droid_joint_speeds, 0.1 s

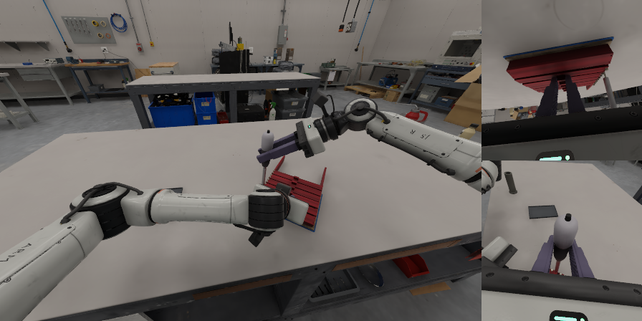R joints 86 42 -78 81 -53 58 -51, 576 -49 186, 14 83 -54, 98 -17 0, 30. L joints 73 8 -87 103 -154 73 -110, 520 -135 60, 68 -39 -62, 50 87 0, 17. Torso joints 230. Base. Camera 158 3 456, 82 3 -57, 4 -100 0

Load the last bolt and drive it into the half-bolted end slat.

[-0.01, 0.01, 0.00, 0.02, 0.00, -0.01, 0.00, 0.85, 0.00, 0.00, 0.00, 0.00, 0.00, 0.00, 0.00, 1.00, 0.000, 0.000, 0.000, 0.00]
